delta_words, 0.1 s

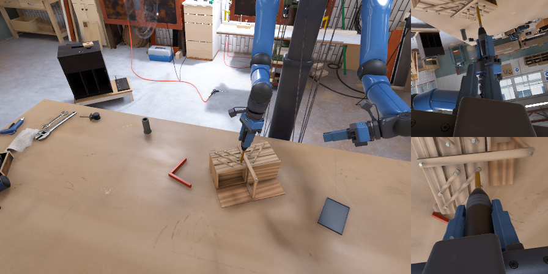R 153 687 744, -18 98 -8, 33 -2 -94, 33. L 428 589 655, -84 47 28, -48 -40 -78, 10. Base. Camera 948, -1 67 75, 100 1 0

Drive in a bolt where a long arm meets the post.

R down 4 tipaway 0 close 33 L left 1 near 1 open 1 B500500500
